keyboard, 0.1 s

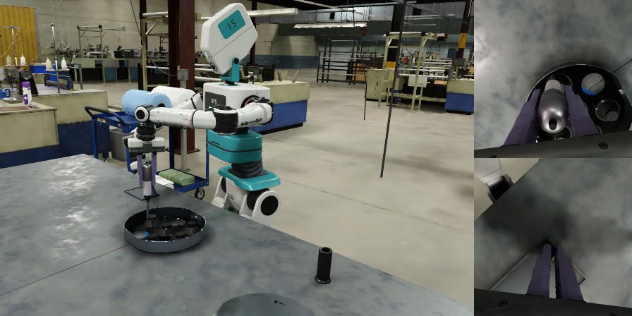R -368 630 1643, 34 94 -4, -10 0 -99, 8. L -326 480 1369, -1 100 -1, 95 2 32, 36. Base. Camera 1409, 1 27 96, 100 -3 0

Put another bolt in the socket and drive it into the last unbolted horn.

L> f2 x35
